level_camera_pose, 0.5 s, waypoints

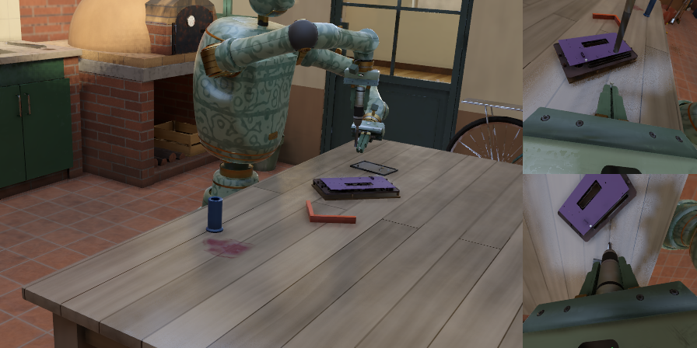R 347 431 2144, 0 100 -1, -97 1 26, 31. L 377 597 2212, -35 53 -77, -91 1 42, 2. Base. Camera 692, 1 30 95, 100 -5 0
R587608786500600499403501526031 L594649803465553423409501542002 B500500500

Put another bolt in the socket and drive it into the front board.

R587607786500600499403501526021 L589649792461521411408500540000 B500501500
